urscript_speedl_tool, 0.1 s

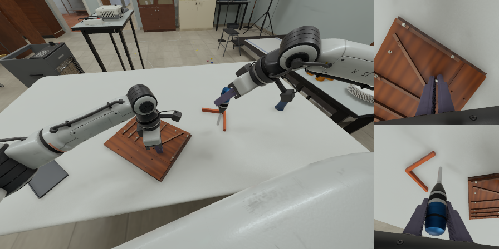R 135 313 386, -34 84 42, -78 0 -63, 37. L -114 462 253, 0 100 0, 20 0 -98, 6. Base. Head -20 50. Camera 495, 0 77 64, 100 0 0

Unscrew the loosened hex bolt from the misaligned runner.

speedl(in_tool([0.000, 0.000, 0.000, 0.00, 0.00, 0.00]), a=5) # right
rq_move(200) # right
speedl(in_tool([0.007, 0.002, 0.000, -0.02, 0.03, -0.09]), a=5) # left
rq_move(213) # left
set_base([0.000, 0.000, 0.00])
set_head([0.00, 0.00])
